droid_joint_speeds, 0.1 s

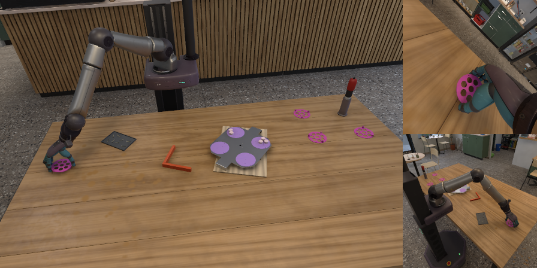R joints 45 65 5 73 108 -25 -81, 510 -480 16, 4 -1 -100, 18 -98 1, 80, tips 15 2 125, 21 100 126, 4 95 125, -12 94 122, -28 94 107. Torso joints 680. Base. Camera 1453 87 877, -78 5 -62, 10 99 -4

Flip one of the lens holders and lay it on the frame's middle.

[0.00, 0.00, 0.00, 0.00, 0.00, 0.00, 0.00, 0.34, 0.000, 0.000, 0.000, 0.001, -0.019, -0.010, 0.000, -0.017, 0.000, 0.000, -0.018, 0.000, 0.001, -0.011, 0.011, 0.000, 0.000, 0.000, 0.00]
